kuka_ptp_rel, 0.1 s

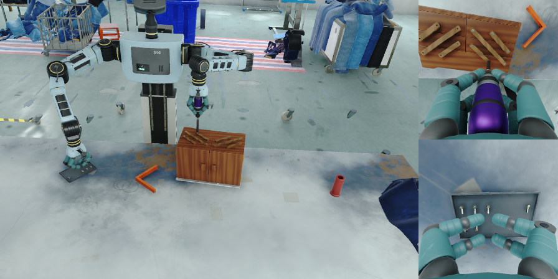R joints 75 50 -109 79 -94 57 -106, 501 -308 780, 2 3 -100, 74 -67 0, 10, tips 19 -13 109, 19 13 109, -19 13 109, -19 -13 109. L joints 101 63 -87 112 -80 101 -40, 431 259 1086, -1 1 -100, 0 -100 -1, 9, tips 18 12 129, 19 -13 130, -19 -6 129, -19 6 130. Torso joints 733. Base. Camera 1777 289 1832, -83 2 -56, -1 100 5

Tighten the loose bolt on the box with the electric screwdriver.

L: GRIP(0.0)
